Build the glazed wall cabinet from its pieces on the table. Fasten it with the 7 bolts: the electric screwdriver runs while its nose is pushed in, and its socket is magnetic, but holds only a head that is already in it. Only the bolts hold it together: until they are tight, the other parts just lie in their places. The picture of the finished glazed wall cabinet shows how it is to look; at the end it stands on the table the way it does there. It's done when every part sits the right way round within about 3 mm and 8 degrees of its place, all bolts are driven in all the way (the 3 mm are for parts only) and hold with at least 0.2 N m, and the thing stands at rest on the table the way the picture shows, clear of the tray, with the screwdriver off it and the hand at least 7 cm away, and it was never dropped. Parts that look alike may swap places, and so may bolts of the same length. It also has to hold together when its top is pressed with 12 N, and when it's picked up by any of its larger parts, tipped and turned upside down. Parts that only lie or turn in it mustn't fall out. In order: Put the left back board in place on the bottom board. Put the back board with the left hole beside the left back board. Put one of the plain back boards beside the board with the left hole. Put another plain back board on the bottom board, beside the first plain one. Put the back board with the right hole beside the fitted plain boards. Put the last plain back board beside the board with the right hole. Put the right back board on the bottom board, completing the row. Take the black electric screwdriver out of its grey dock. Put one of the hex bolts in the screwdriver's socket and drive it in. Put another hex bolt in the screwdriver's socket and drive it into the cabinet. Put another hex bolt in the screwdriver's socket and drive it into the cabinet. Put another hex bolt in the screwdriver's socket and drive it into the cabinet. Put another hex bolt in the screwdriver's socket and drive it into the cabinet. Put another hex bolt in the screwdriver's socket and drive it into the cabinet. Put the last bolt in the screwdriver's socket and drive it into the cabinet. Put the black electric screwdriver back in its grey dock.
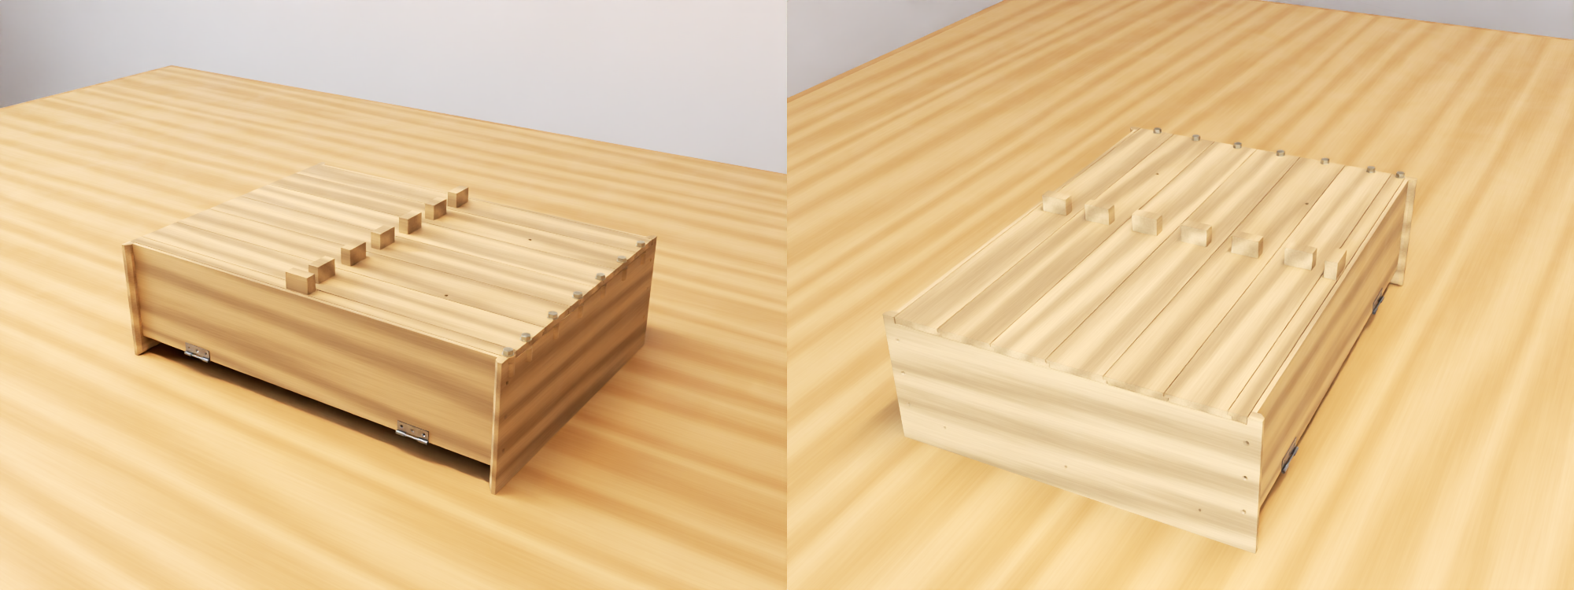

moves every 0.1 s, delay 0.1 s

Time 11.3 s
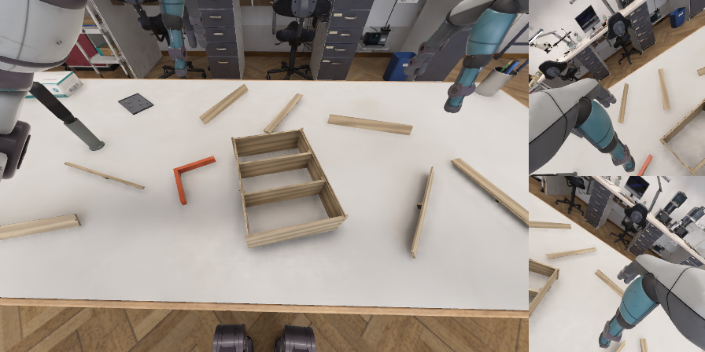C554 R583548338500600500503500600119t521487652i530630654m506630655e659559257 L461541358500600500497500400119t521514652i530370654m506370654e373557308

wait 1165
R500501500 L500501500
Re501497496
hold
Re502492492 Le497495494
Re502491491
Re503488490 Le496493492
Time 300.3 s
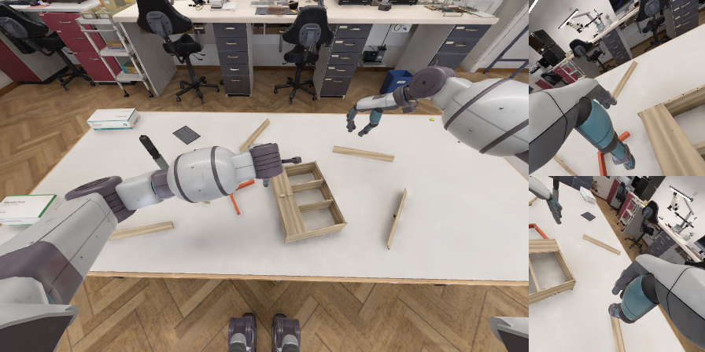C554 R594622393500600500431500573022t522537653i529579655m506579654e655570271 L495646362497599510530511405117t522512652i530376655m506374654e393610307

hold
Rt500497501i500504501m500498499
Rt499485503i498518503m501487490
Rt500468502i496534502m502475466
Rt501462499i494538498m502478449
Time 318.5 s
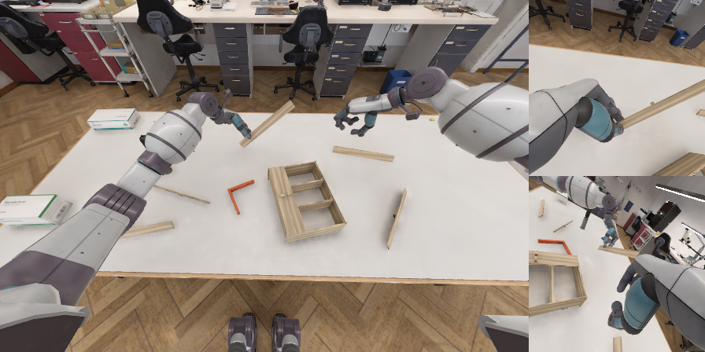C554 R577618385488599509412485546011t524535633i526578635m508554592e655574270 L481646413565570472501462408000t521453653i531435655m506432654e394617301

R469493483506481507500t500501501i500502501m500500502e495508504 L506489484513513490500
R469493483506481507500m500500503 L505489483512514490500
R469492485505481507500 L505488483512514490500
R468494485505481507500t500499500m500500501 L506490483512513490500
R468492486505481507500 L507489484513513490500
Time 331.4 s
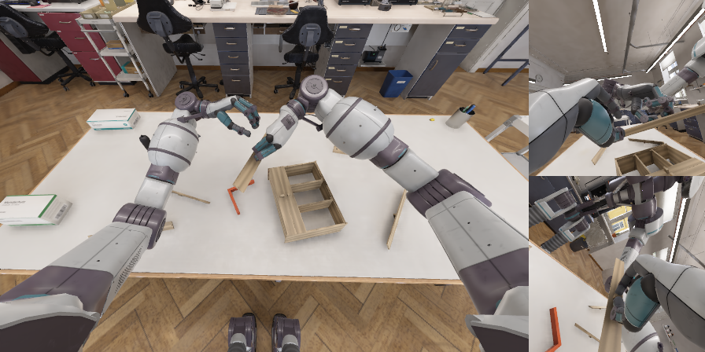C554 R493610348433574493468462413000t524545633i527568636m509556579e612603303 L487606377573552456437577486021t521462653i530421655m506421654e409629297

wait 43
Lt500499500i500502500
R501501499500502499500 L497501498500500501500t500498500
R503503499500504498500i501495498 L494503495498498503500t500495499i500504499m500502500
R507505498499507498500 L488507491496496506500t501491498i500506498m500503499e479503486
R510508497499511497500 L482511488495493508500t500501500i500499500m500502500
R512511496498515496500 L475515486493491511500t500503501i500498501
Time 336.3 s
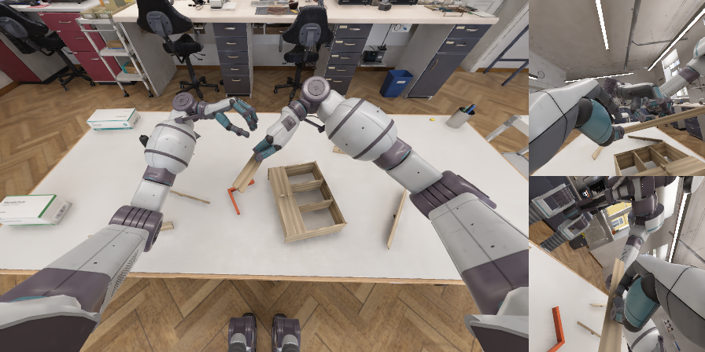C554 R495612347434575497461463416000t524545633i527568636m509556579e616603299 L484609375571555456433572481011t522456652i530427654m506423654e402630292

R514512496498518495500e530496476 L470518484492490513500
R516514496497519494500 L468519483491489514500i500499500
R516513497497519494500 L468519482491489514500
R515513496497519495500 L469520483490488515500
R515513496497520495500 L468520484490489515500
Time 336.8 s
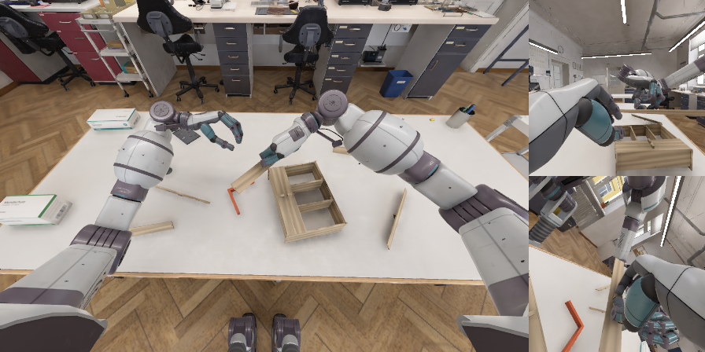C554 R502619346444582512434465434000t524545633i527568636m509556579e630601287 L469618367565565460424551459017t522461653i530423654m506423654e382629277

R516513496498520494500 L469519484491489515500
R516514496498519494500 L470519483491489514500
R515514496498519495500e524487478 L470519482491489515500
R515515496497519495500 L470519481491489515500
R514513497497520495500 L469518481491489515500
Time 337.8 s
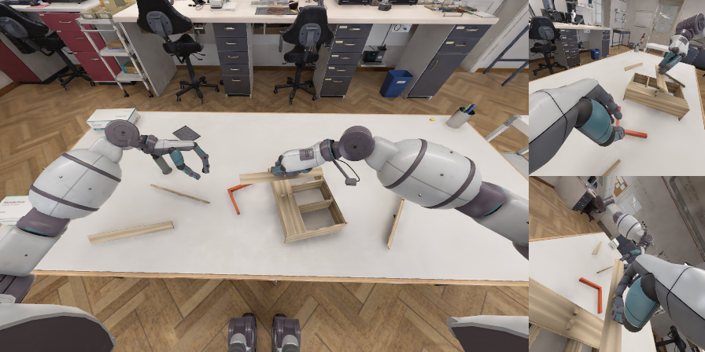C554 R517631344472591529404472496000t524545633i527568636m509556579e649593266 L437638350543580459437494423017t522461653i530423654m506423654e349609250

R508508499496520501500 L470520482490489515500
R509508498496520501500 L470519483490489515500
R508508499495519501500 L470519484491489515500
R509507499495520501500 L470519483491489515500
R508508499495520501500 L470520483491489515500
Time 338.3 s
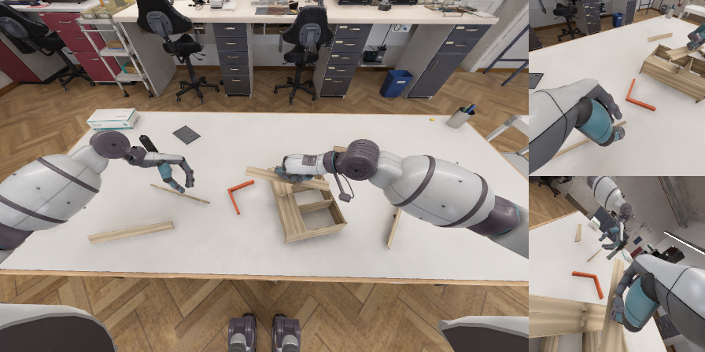C554 R521636344480594529409471531000t524545633i527568636m509556579e651595259 L421648341531582453458467415017t522461653i530423654m506423654e340597243

R508508499495520501500t502505497 L469521483491489515500
R508508499495520501500 L469520483491489515500
R509508500495520501500t501505498 L469519483490489516500
R508508500496520501500 L469520483490490516500
R508508500496520501500 L469521483491490515500
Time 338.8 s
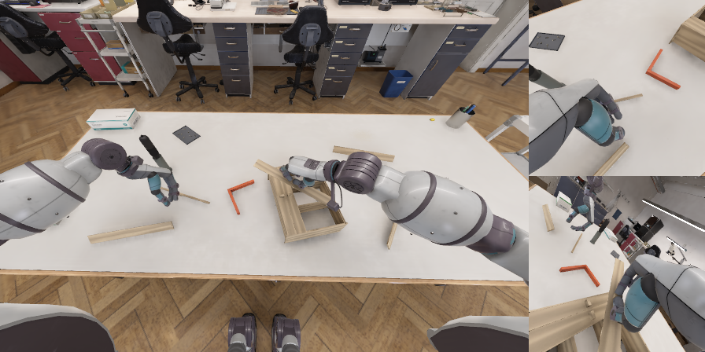C554 R526640343487596526426473562000t524545633i528568636m509556579e648604252 L405658332520581444486446417017t522461653i530423654m506423654e335589240

R508509499495520501500 L471519485492490514500
R508508499495520500500 L474516486492491513500
R508508499495520500500 L480512490494493510500
R509509499495520500500 L486509493496496507500
R509509499494520500500 L493505496498498504500
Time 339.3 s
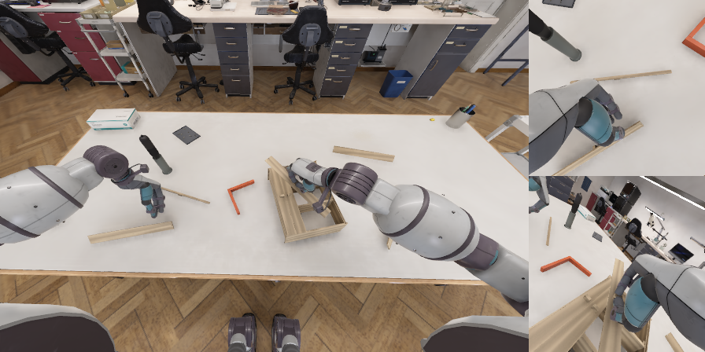C554 R530644342493598521452478585000t524545633i527568636m509556579e642615247 L391666325513577437511436424017t522461653i530423654m506423654e334586239

R509508499494520500500 L497501498
R509509500495520500500
R508510500495519500500e483518499 L500500500
R506512499496516500500
R505515499496512500500
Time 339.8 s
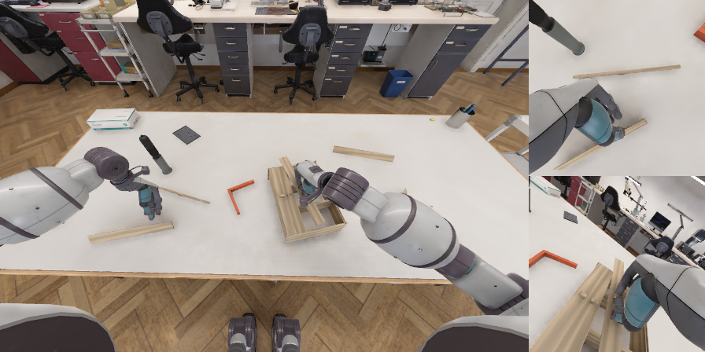C554 R535648342496599514484486598000t524545633i527568636m509556579e635624245 L390667324512576436513435425017t522461653i530423654m506423654e334586239

R503518499497508500500
R502517500499505499500
R501514500
R500510500
R500505500500500500500
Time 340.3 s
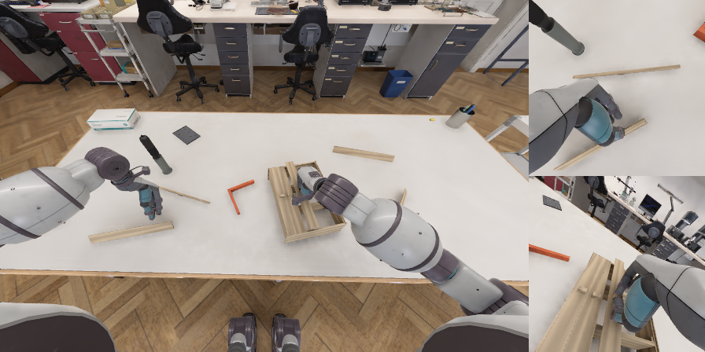C554 R536656342497599511494489599000t524545633i527568636m509556579e631628243 L390667324512576436513435425017t522461653i530423654m506423654e334586239

hold
R500501500
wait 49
R499501500i501495497
R499503500
R499506500
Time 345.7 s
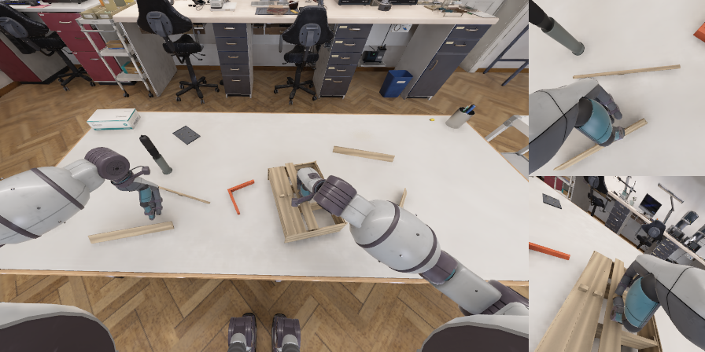C554 R536657342497599511494489599000t524545633i528568636m509556579e631629242 L390667324512576436513435425017t522461653i530423654m506423654e334586239

R499508500
R499508499
R500506499
hold
hold
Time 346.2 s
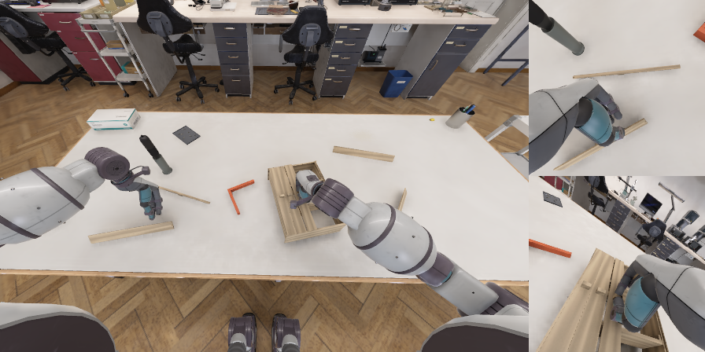C554 R536661342497599511494489599000t524545633i528568636m509556579e631630241 L390667324512576436513435425017t522461653i530423654m506423654e334586239

hold
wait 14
Rt502505498
hold
hold
hold
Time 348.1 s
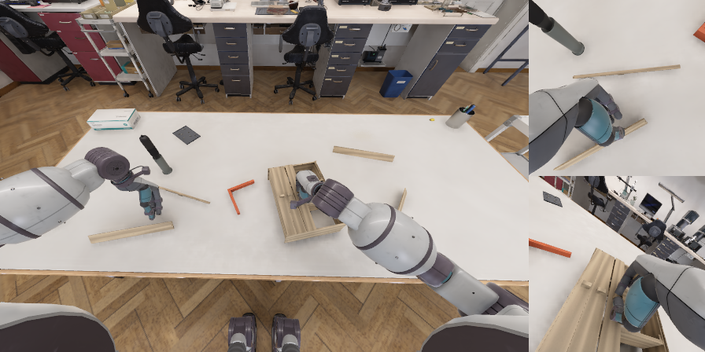C554 R536661342497599511494489599000t524545633i528568636m509556579e631629241 L390667324512576436513435425017t522461653i530423654m506423654e334586239

hold
hold
hold
hold
hold
hold
Rt501505498
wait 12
R499500500
hold
R498500499
R497500499
hold
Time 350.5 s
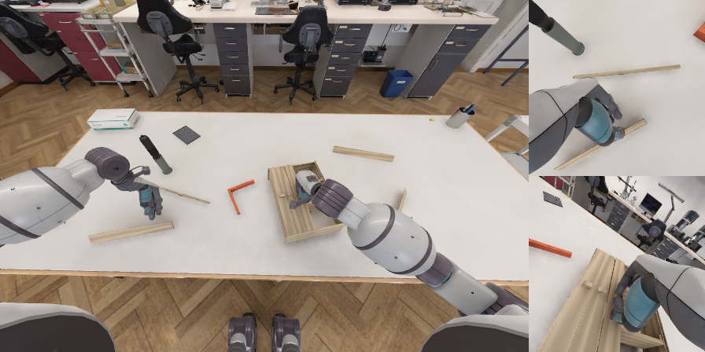C554 R535661341497599511494489599000t524545633i528568636m509556579e630630241 L390667324512576436513435425017t522461653i530423654m506423654e334586239

hold
hold
hold
hold
hold
hold
hold
hold
hold
hold
hold
hold
hold
Ri501495498
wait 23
Rt500502499i500498499
Rt500499500i500501500
hold
Rt500499500i500501500
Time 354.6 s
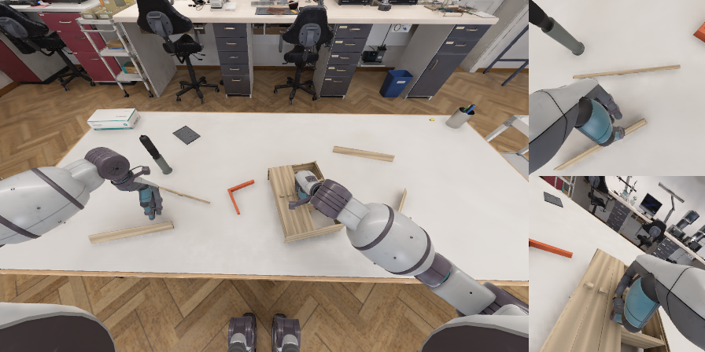C554 R535661341497599511494489599000t524544633i528569636m509556579e630630241 L390667324512576436513435425017t522461653i530423654m506423654e334586239

Rt500499500i500501500
Rt501497500i500502500
Ri500503500
Rt500498500m500500501
Rt499500500i499503499m500499507
Rt499501500m500500507
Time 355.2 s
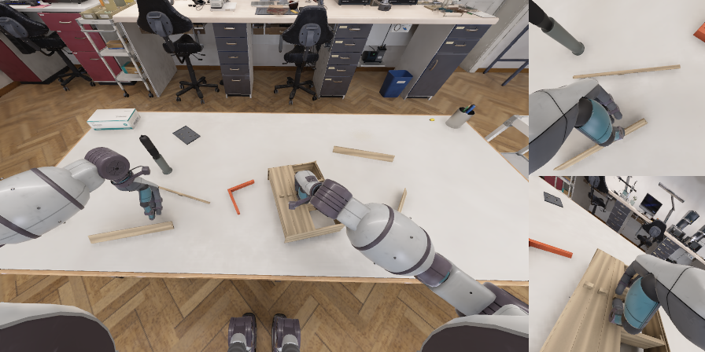C554 R535661341497599511494489599004t524541633i527573636m509555581e630630241 L390667324512576436513435425017t522461653i530423654m506423654e334586239

R500499500t500498500i499504499m500500507
R500496500t500495500i499506500m500500507
R499490500t500496500m500499506
R499483500m500499505e501497509
R500476500
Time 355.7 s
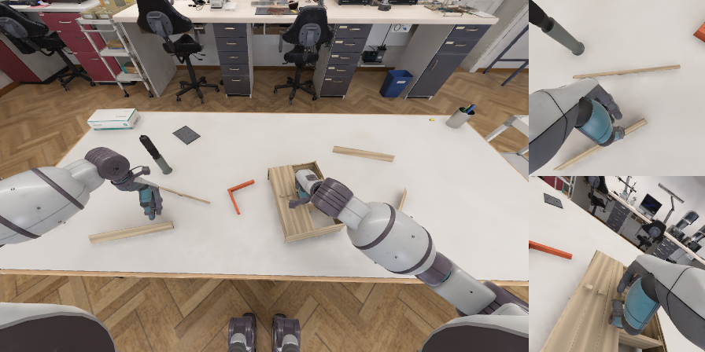C554 R534657341497599511494489599010t524537633i526580635m509554592e630630243 L390667324512576436513435425017t522461653i530423654m506423654e334586239

R501471500
R500473500
R500480500
R500489500
hold
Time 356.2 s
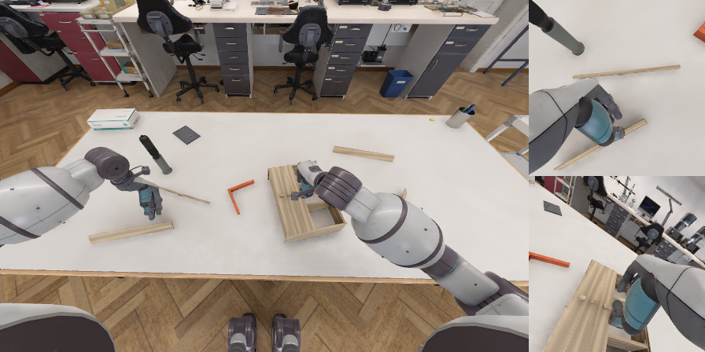C554 R535646341497599511494489599010t524537633i526580635m509554593e630628247 L390667324512576436513435425017t522461653i530423654m506423654e334586239

hold
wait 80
L500502498
L501507494499500500500
L502512490
L503516487
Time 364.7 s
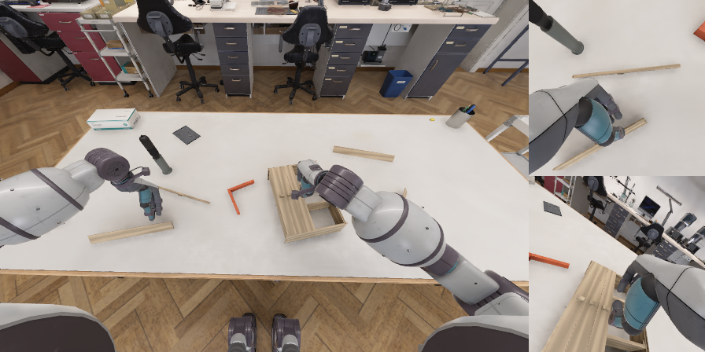C554 R535646341497599511494489599010t524537633i526580635m509554593e630628247 L390669323512576436513435426017t522461653i530423654m506423654e334587238

L503516487
L503516488
L502511492
L501506495
hold
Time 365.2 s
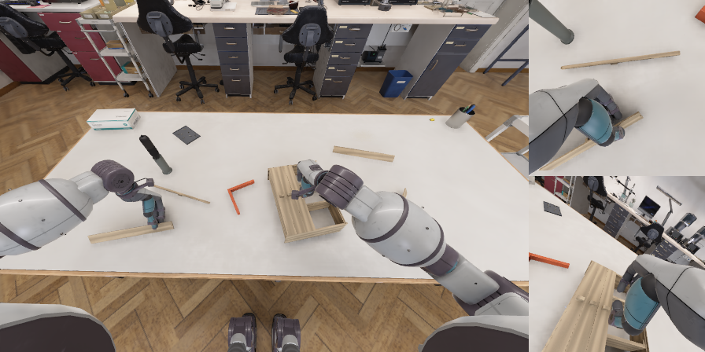C554 R535646341497599511494489599010t524537633i526580635m509554593e630628248 L391675318512576436513435426016t522461653i530423654m506425654e334586236

Lm500498501
hold
hold
hold
Lm500497501
hold
hold
hold
Lm500496501
hold
hold
hold
hold
Lm500496502
hold
hold
Lm500496501
hold
hold
Lm500495501
hold
hold
Lm500495502
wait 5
Lm499495502
hold
hold
hold
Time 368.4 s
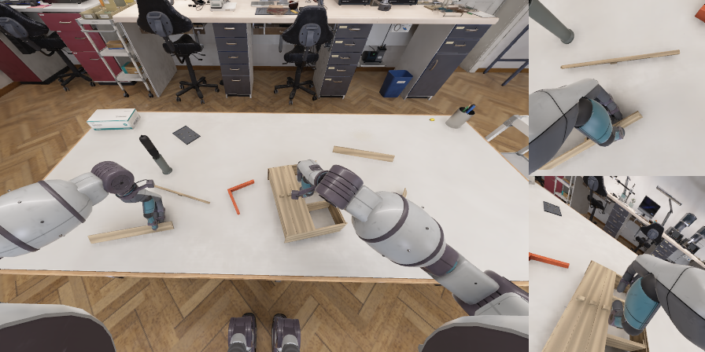C554 R534646341497599511494489599010t524537633i526580635m509554593e630628248 L391675317511576436514435425017t522461653i530423654m505423655e333586236

L500502500
Lt500497500i500502500m500502500
Lt500495500i500505500m500505500
Lt500495500m500505500
Lt500495500i500505500m500506500
Lt500496500i500505500m500506500
Lt500496500i500505500m500506500
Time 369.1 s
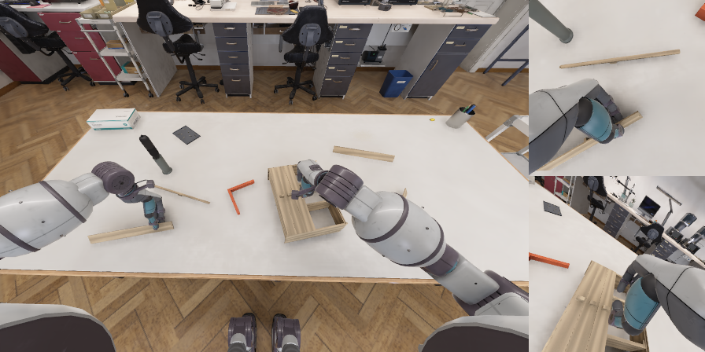C554 R535645341497599511494489599010t524537633i526580635m509554593e630628247 L392676317512576436513435426005t522455653i530429655m505430655e334586235

Lt499500500i500505500m500501500
Lt500497499i500501499m501502499
Lt501489497i500505498m501504498
Lt502483494i499508496m501506497
Lt502482494i499510496m500506497
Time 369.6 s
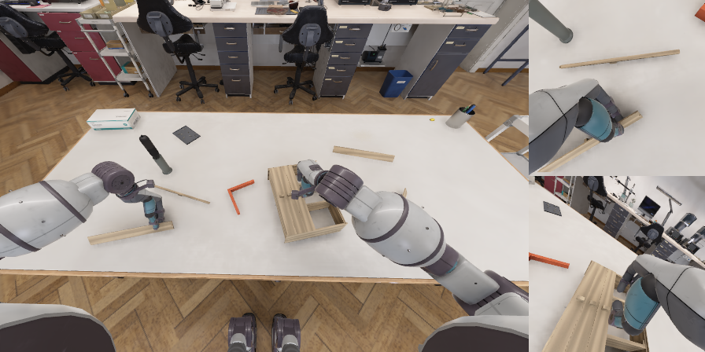C554 R535645341497599511494489599010t524537633i526580635m509554593e630628248 L392676317512576436513434426000t522453653i530432654m506432655e334587235

Lt501482494i499511496m500508497
hold
hold
Lt502483494m501507496
hold
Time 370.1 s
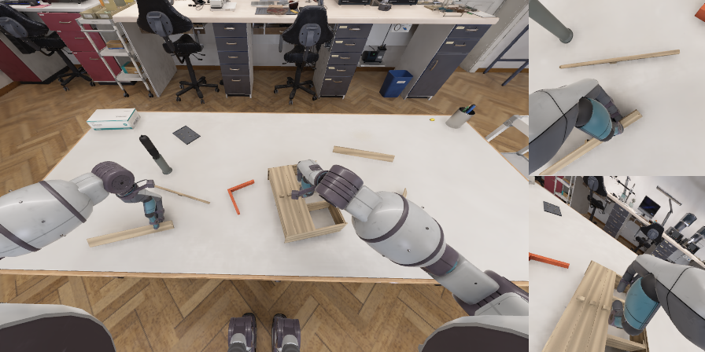C554 R535646341497599511494489599010t524537633i526580635m509554593e630628247 L392676317512576436513434426000t522452653i529433654m506433655e334587235

hold
hold
hold
hold
hold
hold
hold
hold
hold
Li500511496
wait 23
R499499500501498500500 L500497500
